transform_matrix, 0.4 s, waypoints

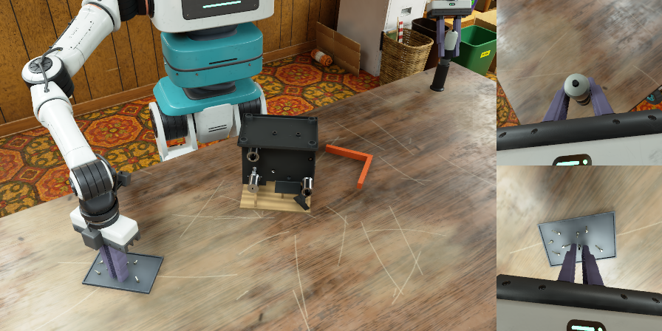R 571 -393 16, 0 0 -100, 76 65 0, 12. L 175 767 137, 54 -19 -82, -34 -94 0, 37. Base. Camera 1245 -359 798, -73 28 -63, 37 93 -1
right matrix: -0.651 0.759 -0.002 0.571 0.759 0.651 0.000 -0.393 0.002 -0.002 -1.000 0.016; gripper: 0.012
left matrix: 0.768 -0.343 0.540 0.175 -0.283 -0.939 -0.194 0.767 0.574 -0.003 -0.819 0.137; gripper: 0.037
base: 0.000 0.000 0.000

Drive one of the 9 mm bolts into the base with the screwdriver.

right matrix: -0.644 0.765 -0.002 0.574 0.765 0.644 -0.001 -0.397 0.001 -0.002 -1.000 0.015
left matrix: 0.765 -0.345 0.544 0.176 -0.282 -0.939 -0.198 0.767 0.579 -0.002 -0.815 0.137; gripper: 0.027
